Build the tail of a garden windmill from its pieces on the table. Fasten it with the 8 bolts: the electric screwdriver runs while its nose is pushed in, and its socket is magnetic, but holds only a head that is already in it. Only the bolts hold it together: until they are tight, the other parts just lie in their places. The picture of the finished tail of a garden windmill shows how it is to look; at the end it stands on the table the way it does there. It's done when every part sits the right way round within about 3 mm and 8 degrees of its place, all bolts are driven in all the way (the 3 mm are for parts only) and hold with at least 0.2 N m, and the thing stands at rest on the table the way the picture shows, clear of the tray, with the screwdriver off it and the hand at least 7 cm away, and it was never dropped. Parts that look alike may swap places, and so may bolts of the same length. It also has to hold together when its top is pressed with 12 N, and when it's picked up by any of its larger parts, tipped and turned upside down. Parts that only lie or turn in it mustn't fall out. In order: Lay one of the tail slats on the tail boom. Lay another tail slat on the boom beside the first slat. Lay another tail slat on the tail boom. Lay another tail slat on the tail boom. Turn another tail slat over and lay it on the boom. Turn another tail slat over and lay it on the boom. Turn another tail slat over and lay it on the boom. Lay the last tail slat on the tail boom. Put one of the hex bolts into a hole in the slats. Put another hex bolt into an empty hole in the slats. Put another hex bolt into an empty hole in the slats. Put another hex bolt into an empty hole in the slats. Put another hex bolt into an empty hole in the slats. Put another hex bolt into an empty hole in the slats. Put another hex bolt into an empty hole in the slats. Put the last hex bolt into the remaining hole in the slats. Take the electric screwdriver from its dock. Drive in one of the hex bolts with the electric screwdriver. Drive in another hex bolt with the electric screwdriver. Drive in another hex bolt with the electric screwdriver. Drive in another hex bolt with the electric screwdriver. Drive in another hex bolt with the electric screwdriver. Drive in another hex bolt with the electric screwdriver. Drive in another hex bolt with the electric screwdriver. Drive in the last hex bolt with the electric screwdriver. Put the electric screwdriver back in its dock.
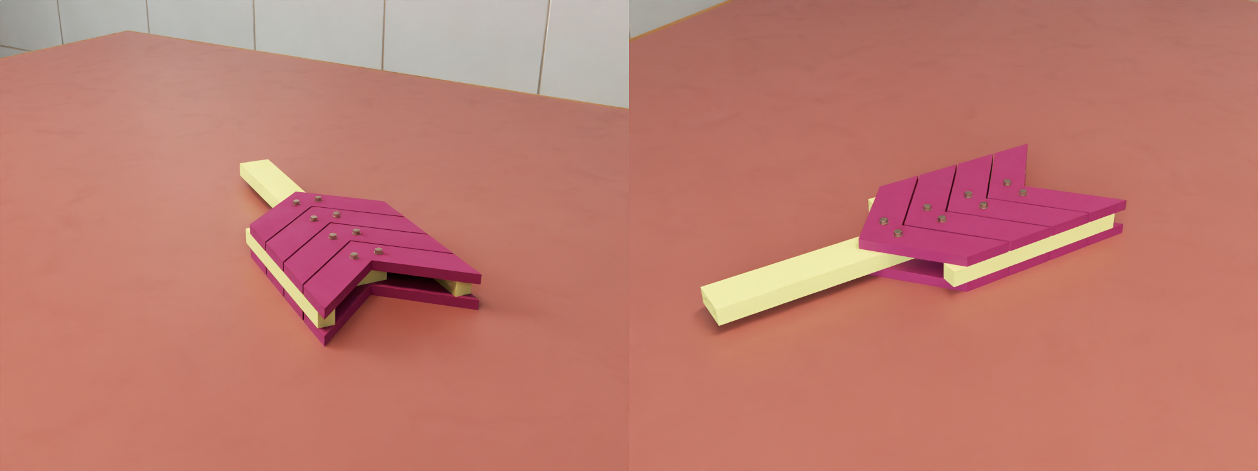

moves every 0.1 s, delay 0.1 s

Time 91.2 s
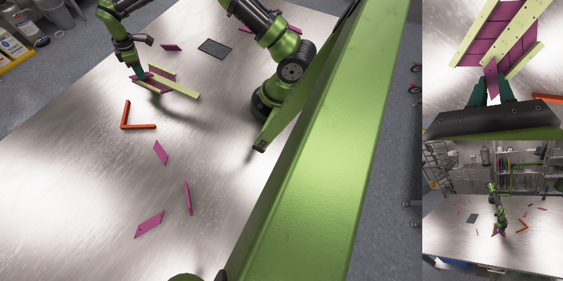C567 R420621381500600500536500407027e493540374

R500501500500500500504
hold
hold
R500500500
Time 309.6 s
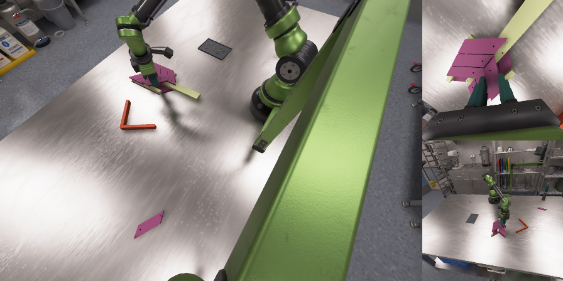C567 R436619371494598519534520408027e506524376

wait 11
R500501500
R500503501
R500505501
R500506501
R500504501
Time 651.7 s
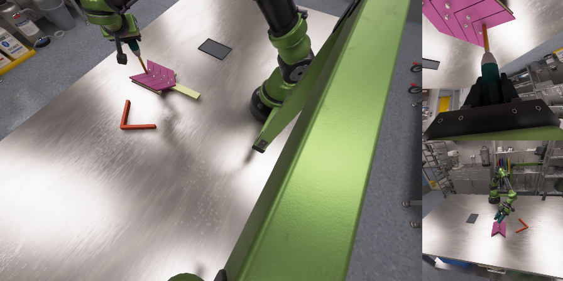C567 R424586390483571569403500476037e505516343

hold
hold
hold
hold
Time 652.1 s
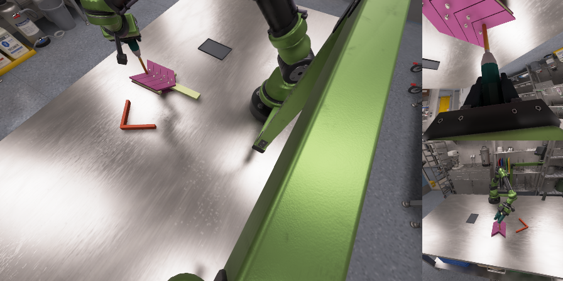C567 R424586390483571569403500476037e505516343

R500505500
hold
hold
hold
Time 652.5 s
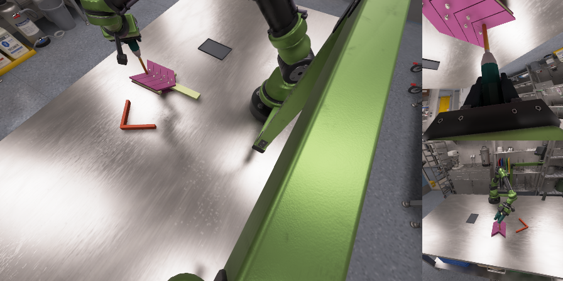C567 R424587390483571569403500476037e505516343

hold
hold
hold
R500505499
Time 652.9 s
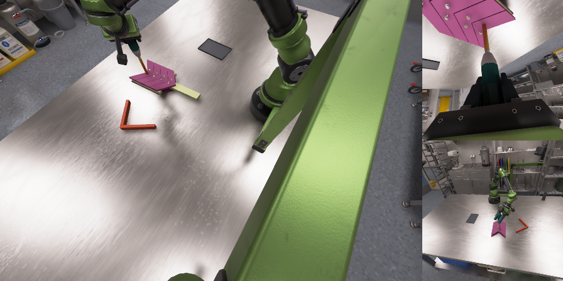C567 R424587390483571569403500476037e505516343

hold
hold
hold
hold
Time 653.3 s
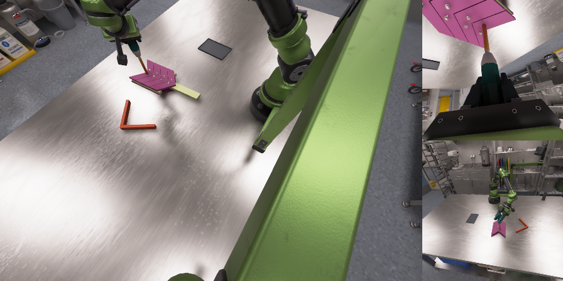C567 R424587390483571569403500476037e504516343

R500505500
hold
hold
hold
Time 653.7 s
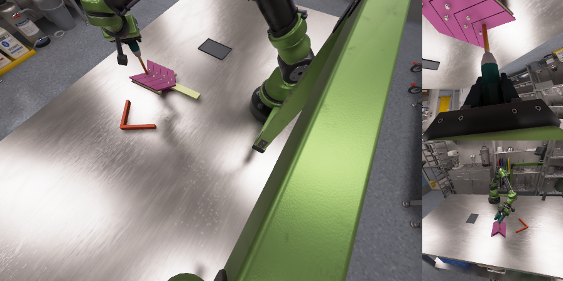C567 R424587390483571569403500476036e504516343

hold
hold
hold
hold
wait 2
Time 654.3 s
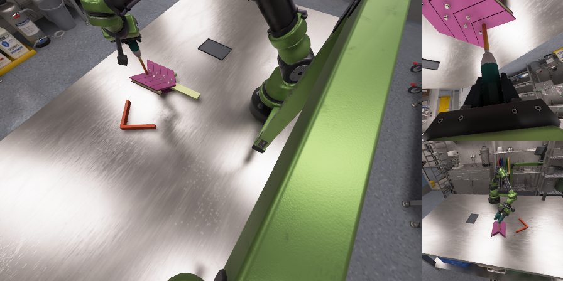C567 R424587390483571569403500476036e504516343

hold
hold
hold
hold
hold
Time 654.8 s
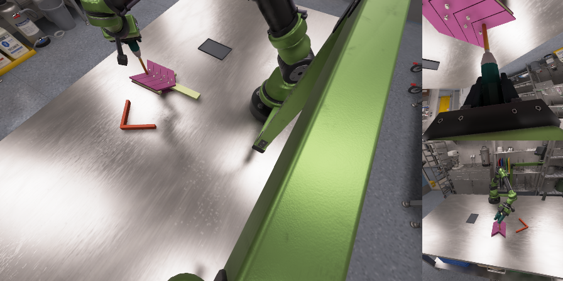C567 R424587390483571569403500476036e504516343

hold
hold
hold
hold
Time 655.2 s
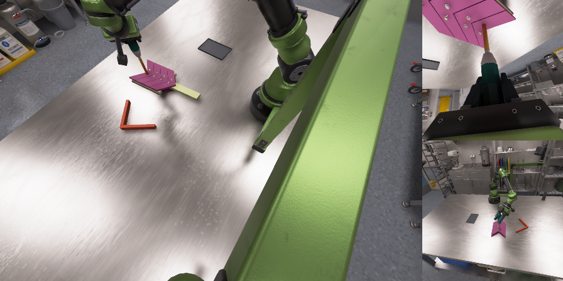C567 R424587390483571569403500476036e504516343

hold
hold
hold
hold
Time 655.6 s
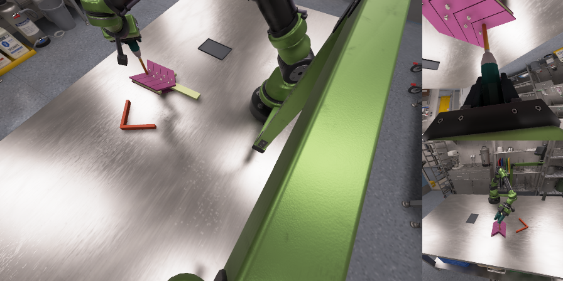C567 R424587390483571569403500476036e504516343

hold
hold
hold
hold
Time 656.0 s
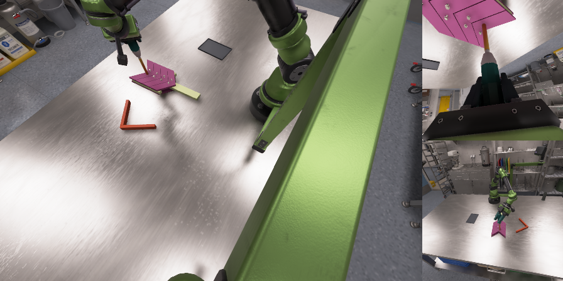C567 R424587390483571569403500476036e504516343

hold
hold
hold
hold
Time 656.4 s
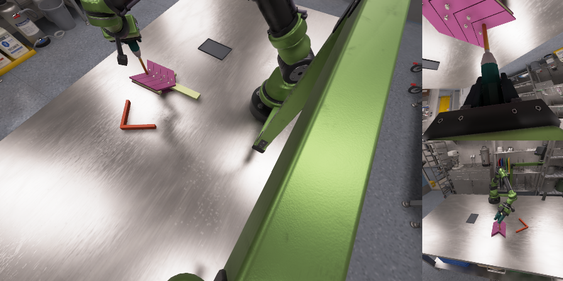C567 R424587390483571569403500476036e504516343

hold
hold
hold
hold
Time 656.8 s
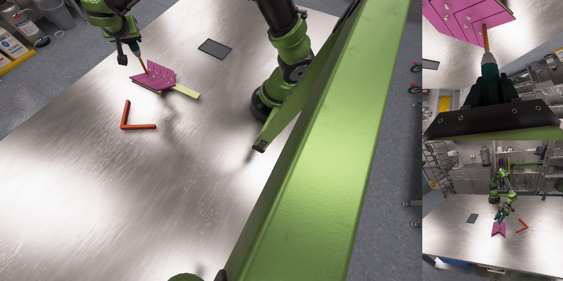C567 R424587390483571569403500476036e504516343

hold
hold
hold
hold
hold
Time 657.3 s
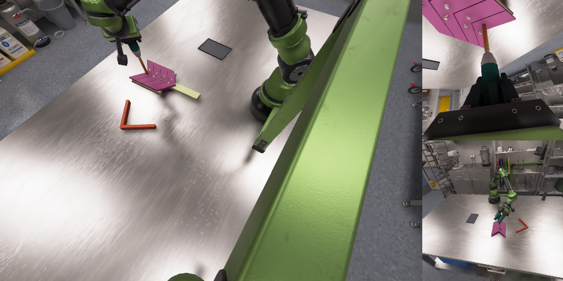C567 R424587390483571569403500476036e504516343

hold
hold
hold
hold
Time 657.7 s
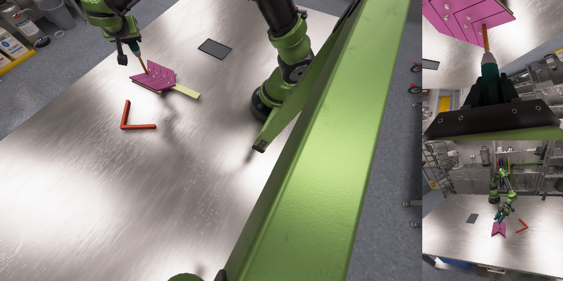C567 R424587390483571569403500476036e504516343

hold
hold
hold
hold
hold
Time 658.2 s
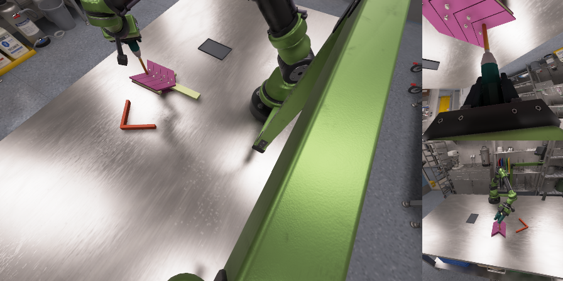C567 R424587390483571569403500476036e504516343

hold
hold
hold
hold
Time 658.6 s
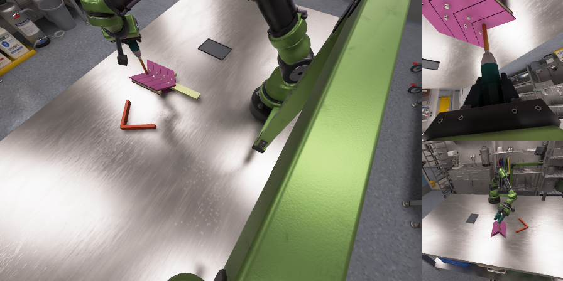C567 R424587390483571569403500476036e504516343

hold
hold
hold
hold
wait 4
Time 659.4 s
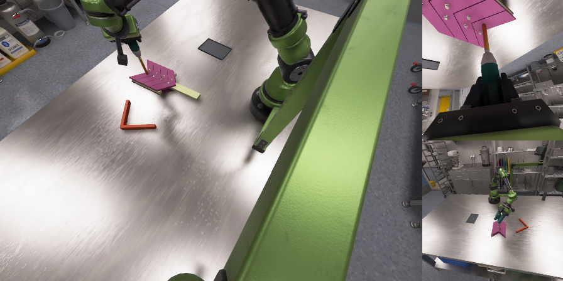C567 R424587390483571569403500476036e504516343

hold
hold
hold
hold
hold
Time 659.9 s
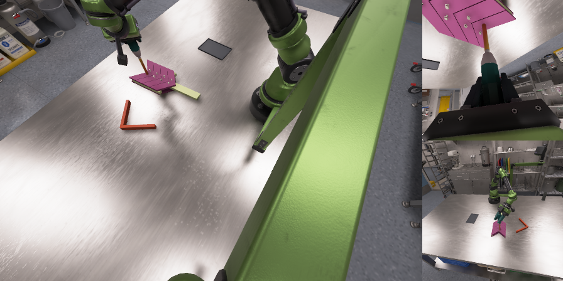C567 R424587390483571569403500476036e504516343

hold
hold
hold
hold
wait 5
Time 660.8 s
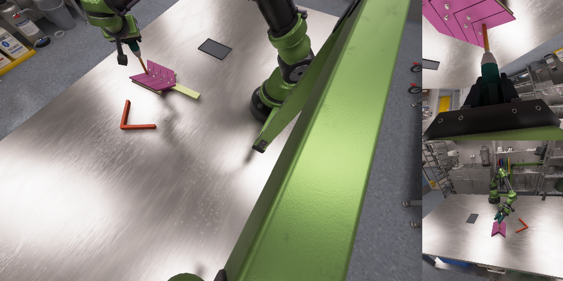C567 R424587390483571569403500476036e504516343

hold
hold
hold
hold
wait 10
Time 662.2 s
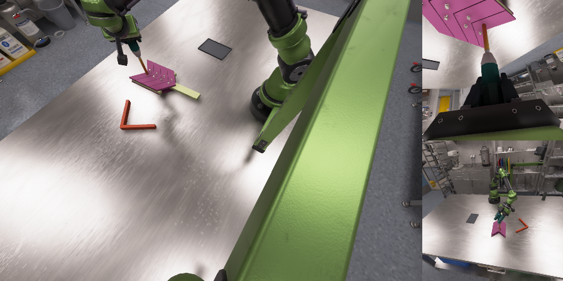C567 R424587390483571569403500476036e504516343

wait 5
R500502499
R500499499
R499500503496500500500
R498502509492500498500
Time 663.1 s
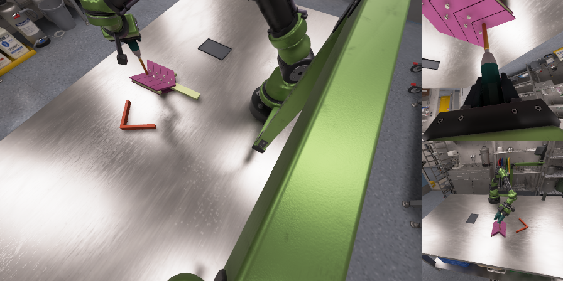C567 R424586390483571569403500476036e505516343

R496504515488500497500
R496506519485500497500
R495508521483500496500
R495509521484500496500
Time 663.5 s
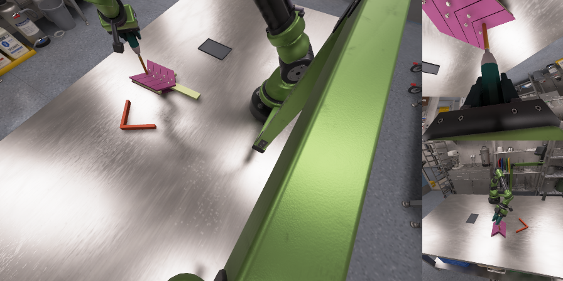C567 R422588396487582555403500476036e503518351

R496508518486500497500
R497507514489500498500
R498501508494500499500
R500493503
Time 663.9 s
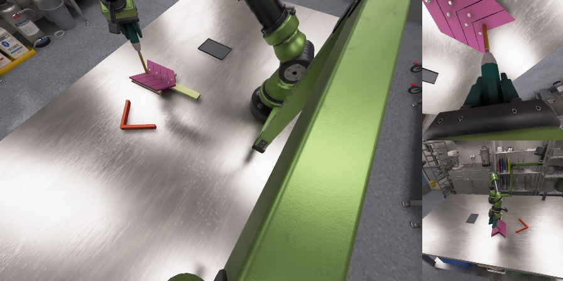C567 R421592403492594534403500476036e499525363

R501487496504500501500
R502483492508500502500
R504483489512500503500
R507486488515500503500
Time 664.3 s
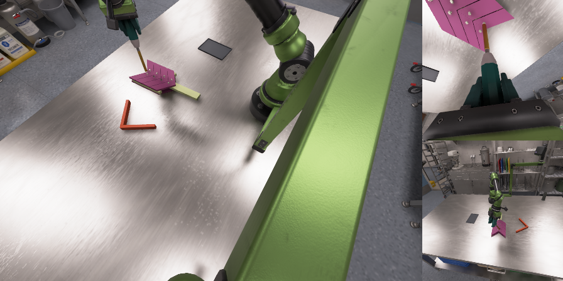C567 R421588402490592538403500476036e501522361

R509489488517500503500
R510491489517500504500
R508493490514500504500
R506496491511500503500
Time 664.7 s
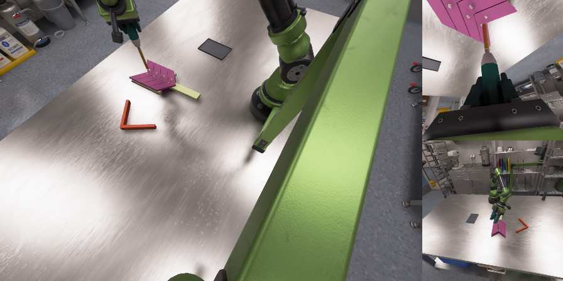C567 R424583398485579559403500476036e506515350

R504499494508500501500
R503500496504501501500
hold
R500500499500500500500
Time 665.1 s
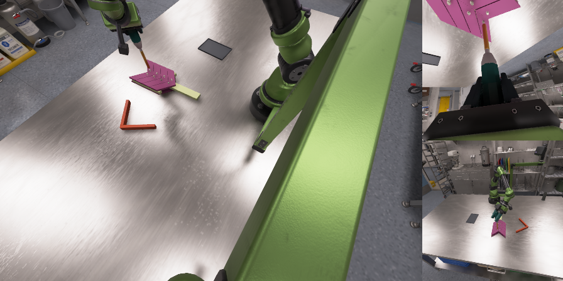C567 R426582395483571568403500476036e508513345

R500500500
hold
hold
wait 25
R500502499
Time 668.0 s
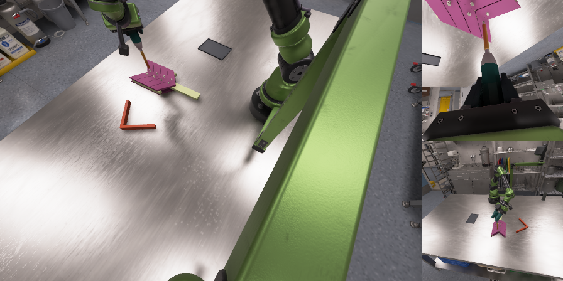C567 R426582395483571568403500476036e508513345

R500504499
R500505499
R500504500
R500504500
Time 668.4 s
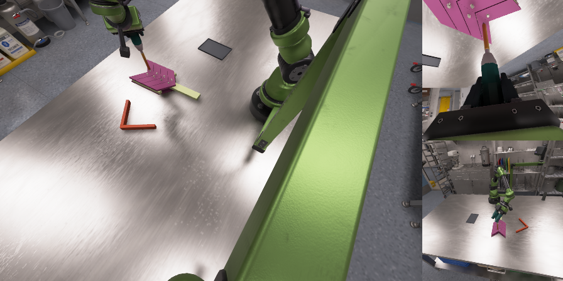C567 R426584394483571568403500476036e507514345

R501504500
R500504499
R500505499
R500505499
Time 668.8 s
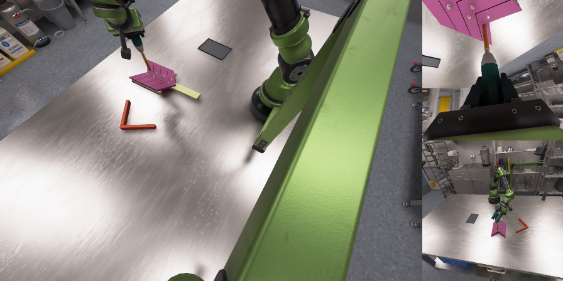C567 R426585394483571569403500476036e507514345

hold
hold
R500505500
hold
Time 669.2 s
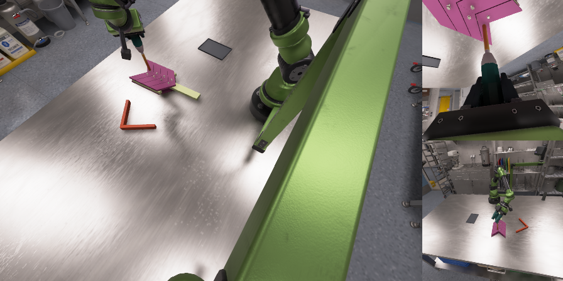C567 R426585394483571569403500476036e507514345

R500505500
R500505499
hold
hold
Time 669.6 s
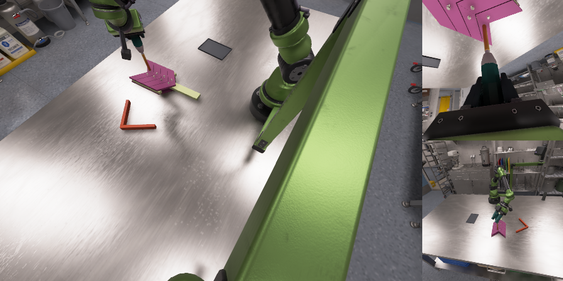C567 R426586394483571569403500476036e507514345

R501505500
hold
hold
hold
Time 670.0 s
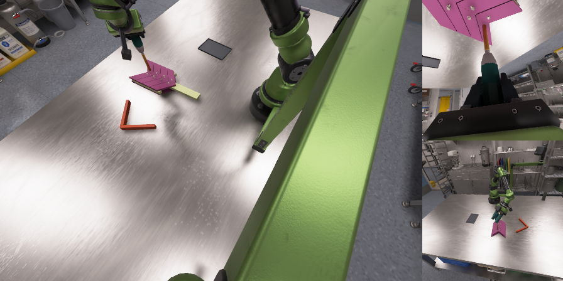C567 R426586394483571569403500476036e507514345

R500505500
hold
hold
R500505499
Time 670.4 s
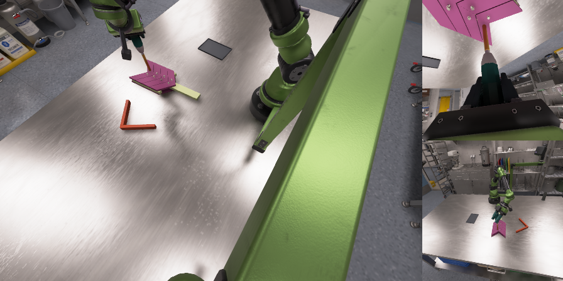C567 R426586395483571568403500476036e507514345

hold
hold
hold
hold
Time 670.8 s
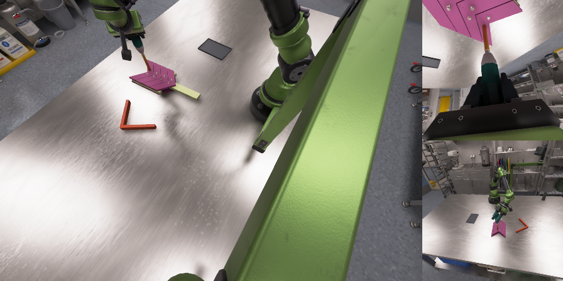C567 R426586394483571569403500476036e506514345

R500505500
hold
hold
hold
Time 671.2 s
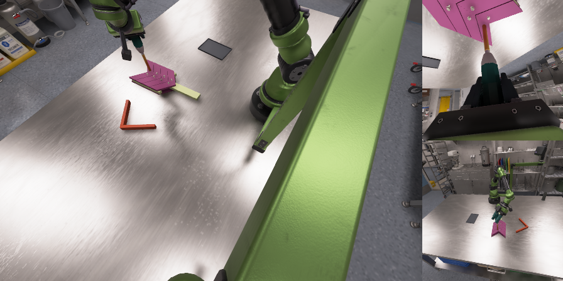C567 R426586394483571569403500476036e506514345

R501505500
hold
hold
R500505499
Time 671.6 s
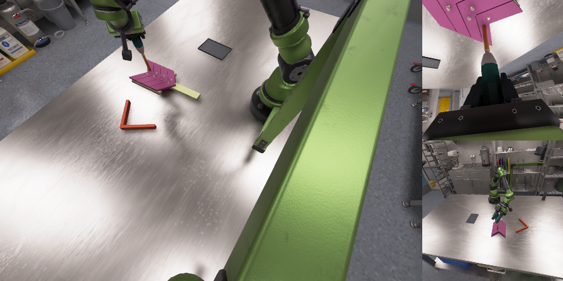C567 R426586395483571568403500476036e507514345

hold
hold
hold
hold
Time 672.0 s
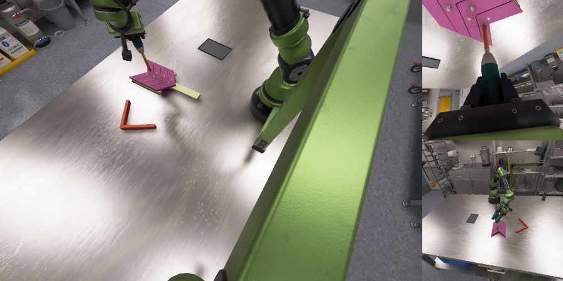C567 R426587394483571569403500476036e506514345

hold
R500505500
hold
hold
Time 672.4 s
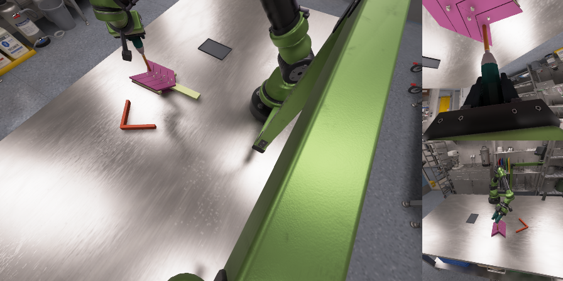C567 R426587394483571569403500476036e506514345

R500505499
hold
hold
hold
